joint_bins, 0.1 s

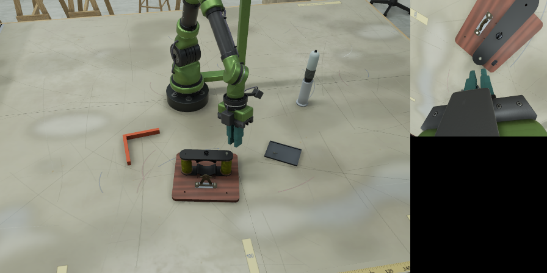R joints -24 12 -8 116 -15 47 57, 383 104 893, 21 1 -98, -76 -63 -17, 13. Camera 1078 -95 1652, -69 11 -72, 15 99 0

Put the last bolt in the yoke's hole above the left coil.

133 125 131 134 153 118 127 35
